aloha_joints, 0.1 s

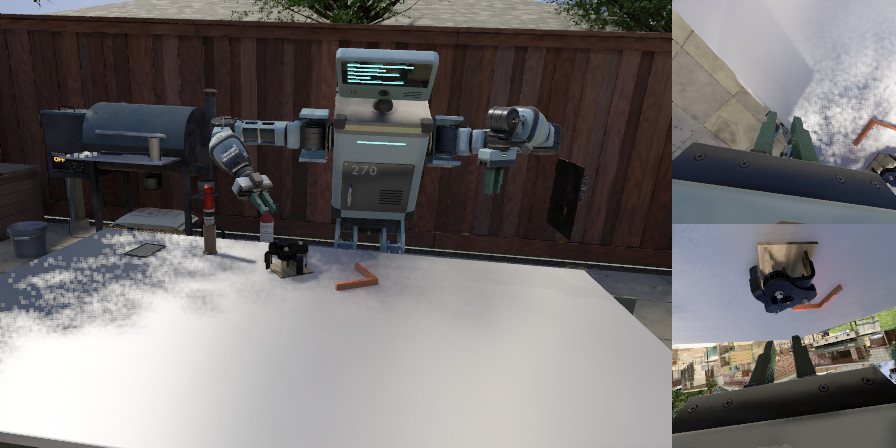R joints 109 98 -97 124 -62 29 136, 446 -355 180, 56 60 -57, -72 69 1, 23. L joints 130 67 -86 118 102 -102 84, 422 324 269, -1 0 -100, 52 -86 0, 22. Torso joints 401. Base. Camera 1757 -139 522, -96 0 -28, -2 100 5
[2.269, 1.161, -1.501, 2.065, 1.786, -1.774, 1.472, 0.20, 1.907, 1.709, -1.692, 2.158, -1.074, 0.499, 2.378, 0.21, 0.401, 0.000, 0.000, 0.000]

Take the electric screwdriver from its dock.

[2.278, 1.160, -1.495, 2.062, 1.792, -1.782, 1.473, 0.20, 1.969, 1.755, -1.558, 2.138, -1.130, 0.776, 2.433, 0.25, 0.399, 0.000, 0.000, 0.000]
